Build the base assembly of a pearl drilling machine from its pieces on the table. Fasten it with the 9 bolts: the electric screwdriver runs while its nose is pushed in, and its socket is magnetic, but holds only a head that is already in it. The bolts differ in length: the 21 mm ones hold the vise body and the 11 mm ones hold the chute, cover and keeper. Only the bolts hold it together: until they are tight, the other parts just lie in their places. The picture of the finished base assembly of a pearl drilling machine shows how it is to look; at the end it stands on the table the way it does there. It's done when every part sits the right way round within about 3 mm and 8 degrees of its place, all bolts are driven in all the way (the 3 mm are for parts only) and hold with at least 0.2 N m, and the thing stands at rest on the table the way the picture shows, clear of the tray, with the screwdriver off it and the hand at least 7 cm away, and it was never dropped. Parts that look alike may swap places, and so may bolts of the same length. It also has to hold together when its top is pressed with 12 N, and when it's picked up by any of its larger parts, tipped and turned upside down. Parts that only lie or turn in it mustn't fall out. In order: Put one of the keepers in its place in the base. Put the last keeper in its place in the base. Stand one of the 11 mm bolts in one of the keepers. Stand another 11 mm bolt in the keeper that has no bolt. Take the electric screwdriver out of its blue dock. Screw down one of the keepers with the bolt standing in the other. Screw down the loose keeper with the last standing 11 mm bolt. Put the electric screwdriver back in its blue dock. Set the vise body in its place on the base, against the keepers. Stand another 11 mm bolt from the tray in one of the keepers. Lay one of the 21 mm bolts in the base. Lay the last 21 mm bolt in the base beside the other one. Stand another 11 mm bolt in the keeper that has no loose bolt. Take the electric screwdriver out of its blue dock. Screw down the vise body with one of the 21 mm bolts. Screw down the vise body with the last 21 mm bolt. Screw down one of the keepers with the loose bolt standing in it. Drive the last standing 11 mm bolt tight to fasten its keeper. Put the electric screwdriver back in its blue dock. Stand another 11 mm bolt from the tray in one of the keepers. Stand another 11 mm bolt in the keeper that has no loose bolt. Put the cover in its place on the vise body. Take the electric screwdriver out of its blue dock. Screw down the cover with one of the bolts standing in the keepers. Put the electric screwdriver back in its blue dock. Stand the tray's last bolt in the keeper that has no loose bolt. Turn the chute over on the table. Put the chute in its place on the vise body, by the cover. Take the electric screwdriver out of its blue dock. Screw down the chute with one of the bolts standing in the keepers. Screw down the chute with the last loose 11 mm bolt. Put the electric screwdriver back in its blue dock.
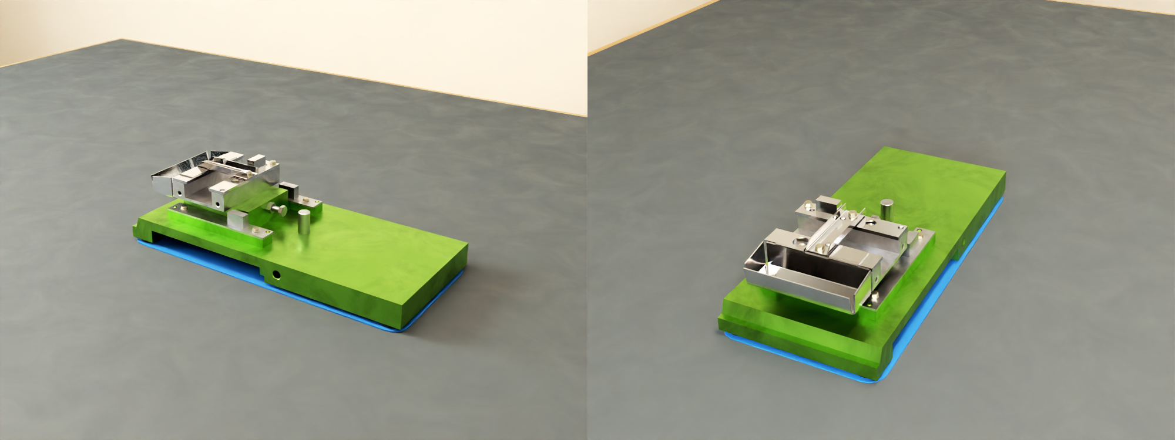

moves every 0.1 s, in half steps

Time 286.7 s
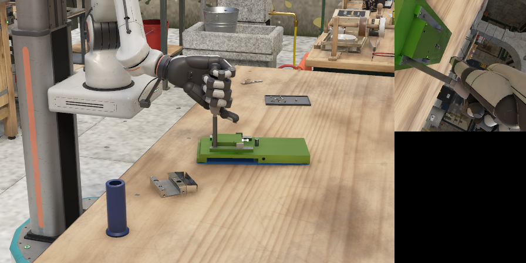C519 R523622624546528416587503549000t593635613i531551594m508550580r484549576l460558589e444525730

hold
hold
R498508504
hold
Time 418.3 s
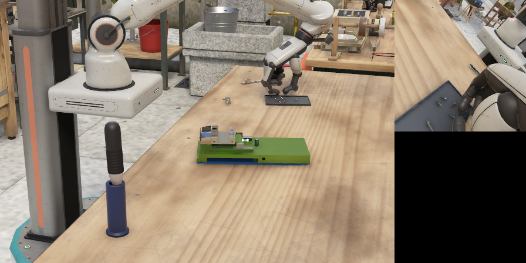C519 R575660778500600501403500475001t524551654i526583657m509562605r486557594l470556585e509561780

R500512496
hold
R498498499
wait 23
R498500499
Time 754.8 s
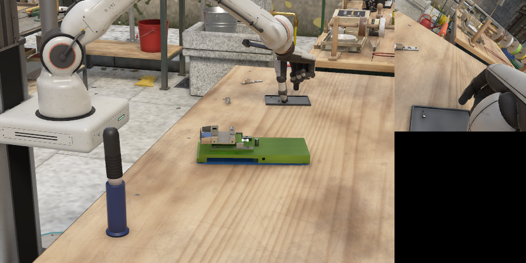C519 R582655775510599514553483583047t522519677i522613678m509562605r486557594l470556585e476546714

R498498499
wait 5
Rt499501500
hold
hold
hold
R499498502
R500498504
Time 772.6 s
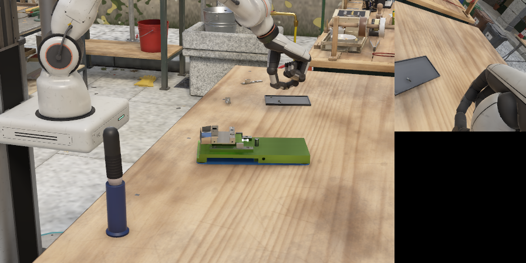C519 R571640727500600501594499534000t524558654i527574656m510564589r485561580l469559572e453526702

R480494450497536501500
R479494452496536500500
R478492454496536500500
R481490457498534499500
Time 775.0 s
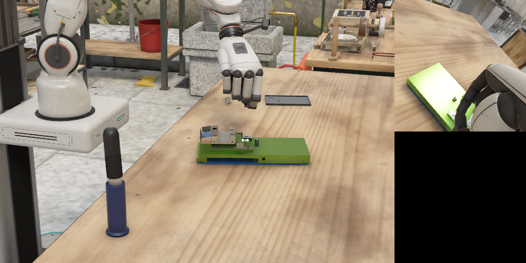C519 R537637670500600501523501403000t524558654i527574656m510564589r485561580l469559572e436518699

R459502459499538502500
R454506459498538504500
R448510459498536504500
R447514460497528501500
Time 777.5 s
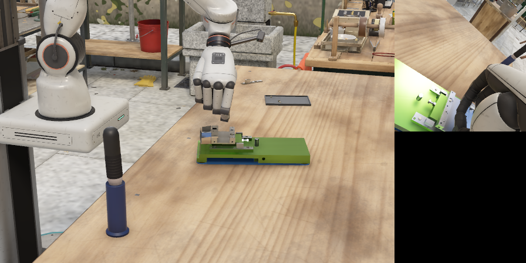C519 R522641658499600500491500400000t524558654i527574656m510564589r485561580l469559572e435518697

R531504509
R539510510
R538520507
R531528504
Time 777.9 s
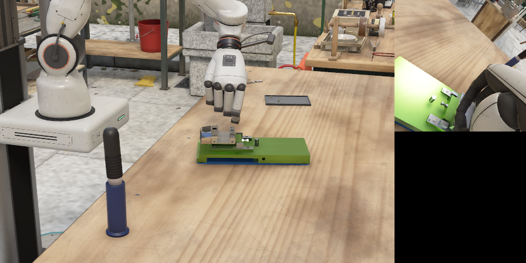C519 R530644659499600500491500400000t524558654i527574656m510564589r485561580l469559572e443521697

R521530502
R510528502
R502522501
R498512499
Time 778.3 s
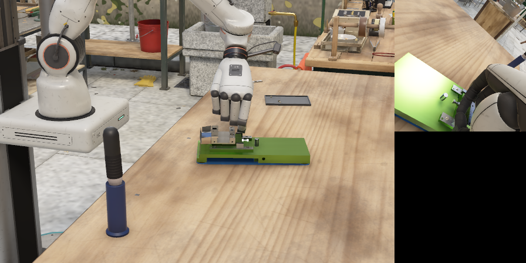C519 R533650660499600500491500400000t524558654i527574656m510564589r485561580l469559572e448523697

hold
hold
hold
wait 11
R499500497
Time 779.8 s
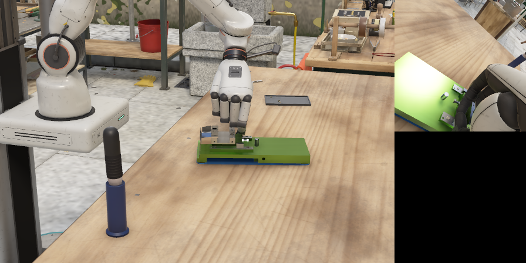C519 R533651660499600500491500400000t524558654i527574656m510564589r485561580l469559572e448523697

R499502497
hold
R498502499
R498502499
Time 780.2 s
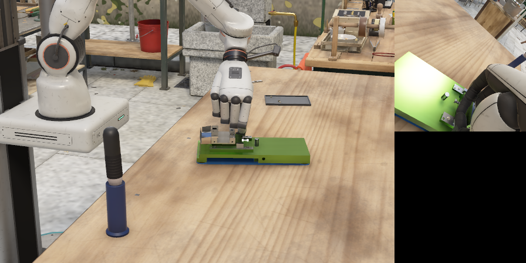C519 R533651660499600500491500400000t524558654i527574656m510564589r485561580l469559572e449524697

R498502499
R499502497
R499502497
R498498499
hold
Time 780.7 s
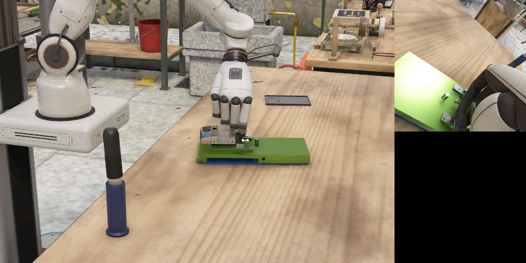C519 R533652659499600500491500400000t524558654i527574656m510564589r485561580l469559572e449524697

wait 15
R497498501
Rt500503499i500497499
Rt500500499i500499500
Rt500499500i500501500
Rt500498500i500502500
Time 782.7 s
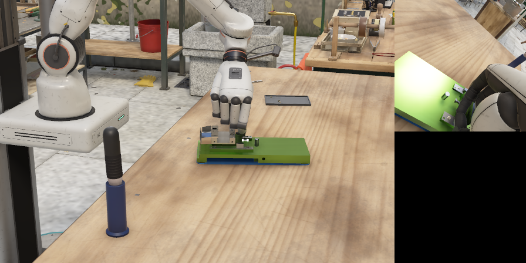C519 R533652660499600500491500400000t524558654i527574656m510564589r485561580l469559572e449524697

Rt500497500i499503500
Rt500498500i499504500m500498504r500498503l501498503
Rt500498500m500498507r501496505l501497504
Rm500496508r500497509l501496505
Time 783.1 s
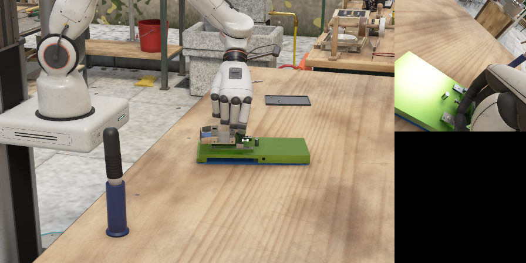C519 R533652660499600500491500400000t524555654i526579656m510562593r486559583l469557575e449524697

R499498502m499500509r500500506l501499507
R498496504m499500507r500500504l501500506
R497496503m499502505r500500503l500501504
Rm500500503r500500503l500500503
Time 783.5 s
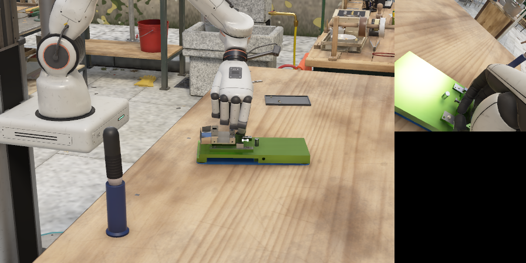C519 R533651660499600500491500400000t524554654i526580656m509561602r486557590l470556582e449524697

Rm500501503r500500503
R498500495r500500503
R499498493m500501502
R498498495
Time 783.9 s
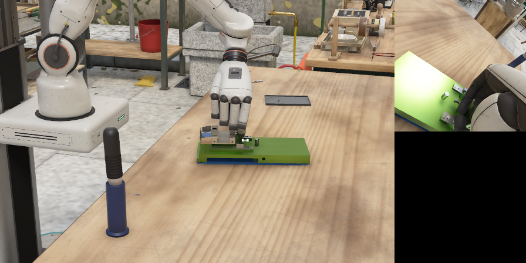C519 R533651660499600500491500400000t524554654i526580656m509562605r486557593l469556584e449524697

R499498497t500496500i499503500
hold
hold
Ri500501500
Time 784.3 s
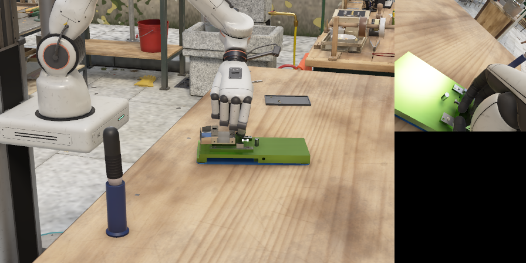C519 R533651659499600500491500400001t524550654i526583656m509562606r486557594l469556584e449524696

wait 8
R496494498
R492478499
R484460497
R474454495
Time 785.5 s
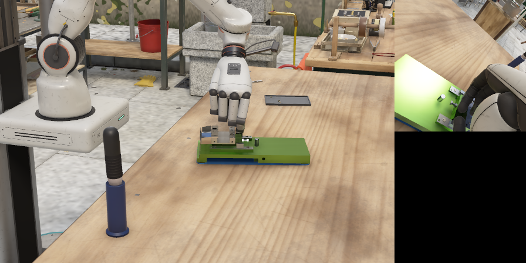C519 R532647659499600500492500400001t524550654i526583656m509562606r486557594l469556584e445522697

R466460492
R464470492
R466480492
R478490495
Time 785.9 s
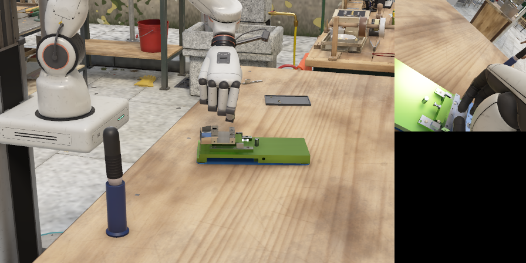C519 R525640658500600500492500400001t524550654i526583656m509562606r486557594l469556584e436518697

hold
hold
hold
hold
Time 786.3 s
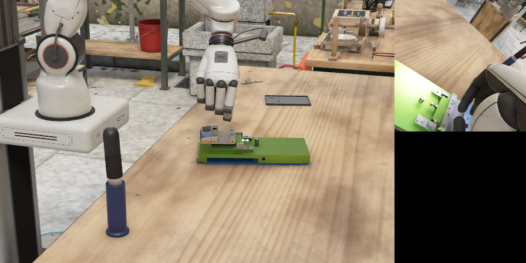C519 R524640657499600500491500400001t524550654i526583656m509562606r486557594l469556584e435518696

hold
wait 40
B500502500
B500510500
B500524500
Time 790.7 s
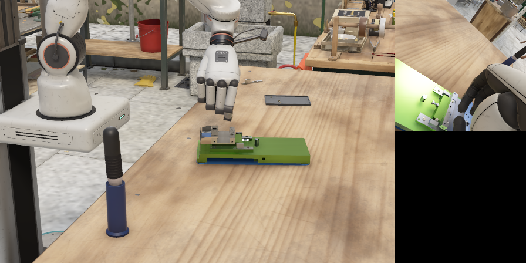C519 R525640660499600500491500400001t524550654i526583656m509562606r486557594l469556584e436518698

B500539499
B500550499
B500556500
B500558500
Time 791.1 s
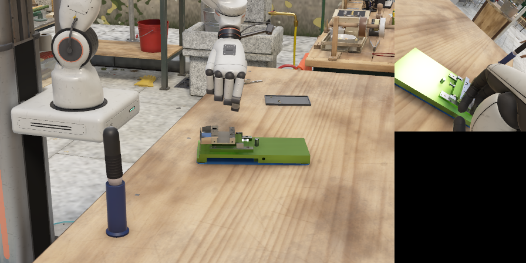C519 R531640681499600500491500400001t524550654i526583656m509562606r486557594l469556584e442518717

B500556499
B500548499
B500538499
B500525500
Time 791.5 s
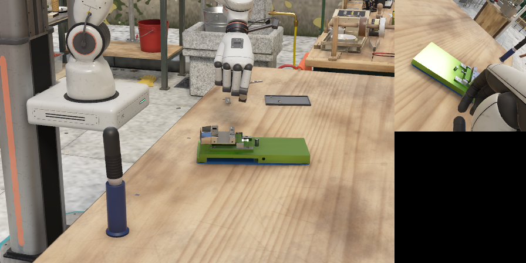C519 R537640700499600500491500400001t524550654i526583656m509562606r486557594l469556584e448518737

B500511500
hold
hold
hold
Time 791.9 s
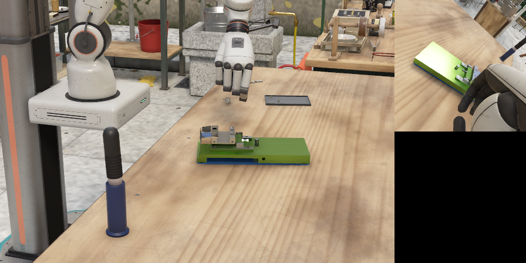C519 R537640700499600500491500400001t524550654i526583656m509562606r486557594l469556584e449518740

hold
hold
hold
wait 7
R504496506500502500500
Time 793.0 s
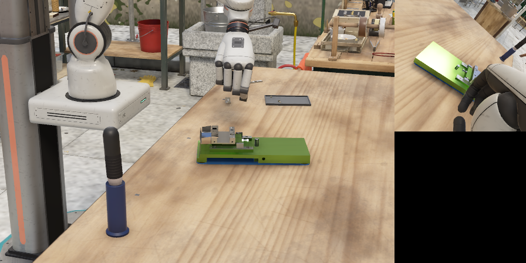C519 R537640701499600500491500400001t524550654i526583656m509562606r486557594l469556584e449518740

R519490523500508500500
R534486543500518500500
R541492556500526500500
R542498565500532500500
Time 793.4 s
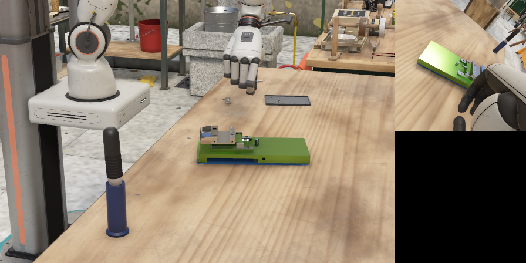C519 R545638710499600499476499403001t524550654i526583656m509562606r486557594l469556584e457521742

R541498567502534501500
R542496565502536501500
R539498562503534499500
R535500562503534499500
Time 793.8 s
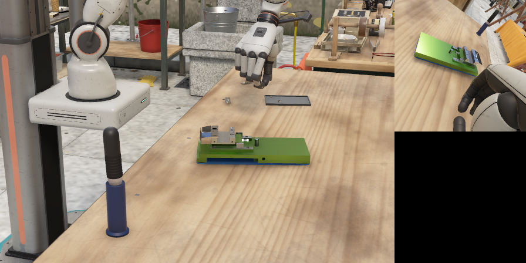C519 R554637725500600500451499413001t524550654i526583656m509562606r486557594l469556584e471529747

R531504565503534499500
R532508568503536499500
R531510571503536499500
R528512573503534499500
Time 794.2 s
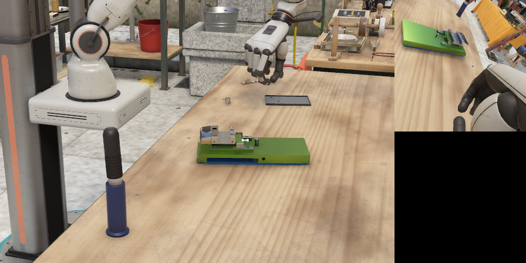C519 R561639740500600500429500429001t524550654i526583656m509562606r486557594l469556584e483539751

R523512575503534499500
R518514575503534499500
R516518581503534499500
R516524585503530499500
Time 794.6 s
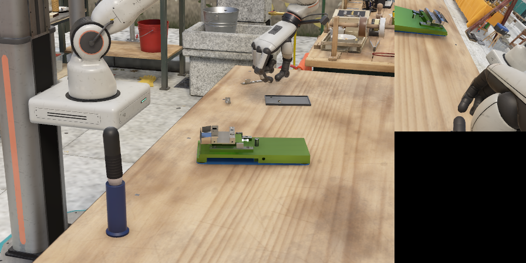C519 R566643758500600500413499450001t524550654i526583656m509562606r486557594l469556584e493551757

R514532580503522499500
R509536562503514499500
R504538541
R503532523
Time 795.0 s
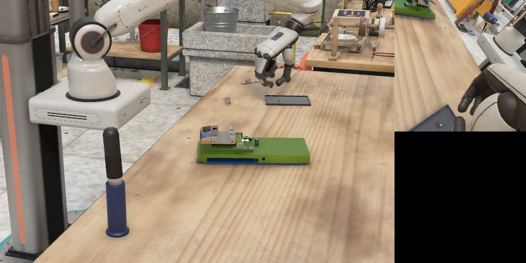C519 R568651769499600499409499458001t524550654i526583656m509562606r486557594l469556584e499562762

hold
R499502502
hold
hold
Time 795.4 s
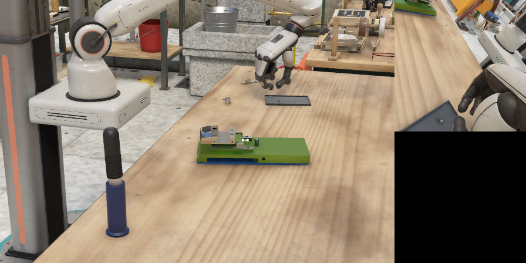C519 R568652770500600500409500458001t524550654i526583656m509562606r486557594l469556584e499563763

hold
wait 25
R499498497
R505510487
R514524478500498500500
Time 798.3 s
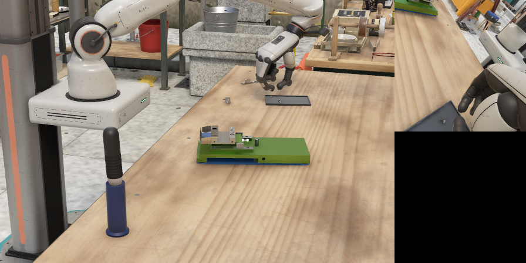C519 R569654769500600500410500457001t524550654i526583656m509562606r486557594l469556584e500564763

R515530476500496500500
R511528483501496498500
R508524490
R504520495501498498500
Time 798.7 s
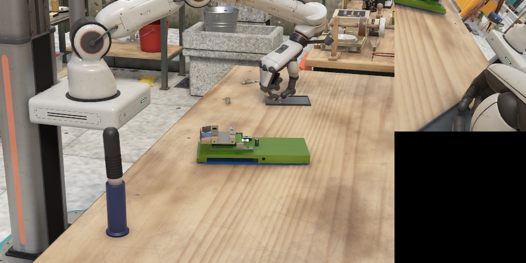C519 R572661766500600501411500455001t524550654i526583656m509562606r486557594l469556584e502569761

R501512498
hold
R496498498500500500500
hold
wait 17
